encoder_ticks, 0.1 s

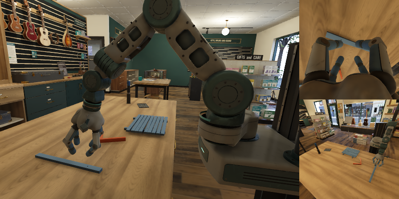R joints -57 63 33 106 -1 25 18, 603 91 92, 27 -2 -96, 88 -41 25, 56, tips 0 -37 157, 38 0 157, 0 37 157, -38 0 157. Torso joints 587. Base. Camera 277 583 398, 16 -96 -21, -99 -17 4
1402,2769,2424,3260,2038,2332,2256,56,0,-37,157,38,0,157,0,37,157,-38,0,157,587,0,0,2048

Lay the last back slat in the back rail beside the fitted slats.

1445,2717,2441,3218,2040,2399,2094,55,0,-37,157,37,0,157,0,37,157,-38,0,158,587,0,0,2048
